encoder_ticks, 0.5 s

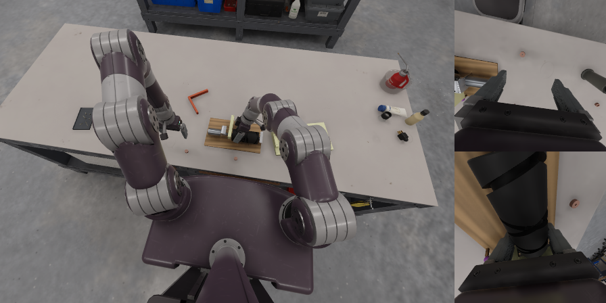R joints -18 79 28 36 29 47 -92, 480 34 41, -23 30 -93, -97 -1 24, 65. L joints 23 40 29 100 0 10 -23, 382 322 152, -1 -1 -100, 0 100 -1, 94. Torso joints 830. Base. Camera 4 11 922, 39 6 -92, 16 -99 0
1841,2945,2367,2458,2376,2585,1007,65,2306,2506,2382,3188,2050,2163,1788,94,830,0,0,2048

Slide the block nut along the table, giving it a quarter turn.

1843,2961,2354,2447,2377,2601,1008,80,2305,2508,2382,3186,2047,2164,1792,94,830,0,0,2048
